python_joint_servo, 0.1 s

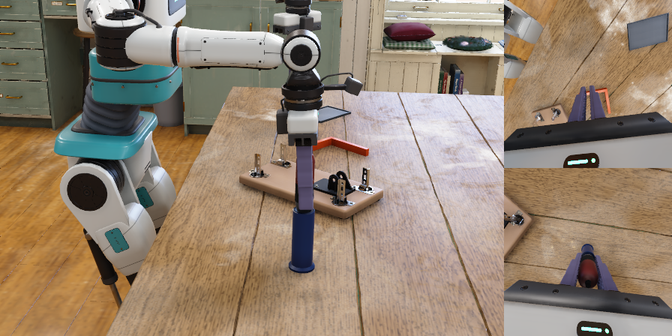R joints 78 73 -78 74 -94 86 2, 477 -546 138, 7 0 -100, -1 -100 0, 32. L joints 100 38 -97 108 -83 86 24, 431 142 189, 0 0 -100, 71 71 0, 9. Torso joints 356. Base. Camera 485 -1640 619, -9 93 -36, 100 10 1
right.servo_j([1.354, 1.270, -1.355, 1.299, -1.640, 1.493, 0.028])
right.gripper.move(0.032)
left.servo_j([1.745, 0.662, -1.695, 1.878, -1.448, 1.506, 0.418])
left.gripper.move(0.009)
torso.move(0.356)
base.move(0.000, 0.000, 0.000)

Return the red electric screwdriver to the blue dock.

right.servo_j([1.348, 1.267, -1.356, 1.294, -1.640, 1.486, 0.026])
right.gripper.move(0.000)
left.gripper.move(0.010)
